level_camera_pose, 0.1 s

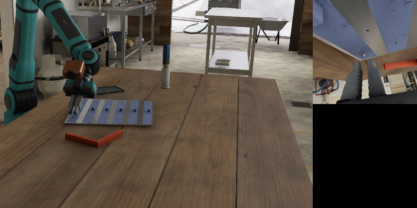R -282 465 1441, -14 65 -75, 98 1 -18, 11. Base. Camera 502, 1 29 96, 100 -3 0
R429616610486565425598501482011 B500500500

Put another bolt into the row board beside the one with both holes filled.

R430611615484569429598501478010
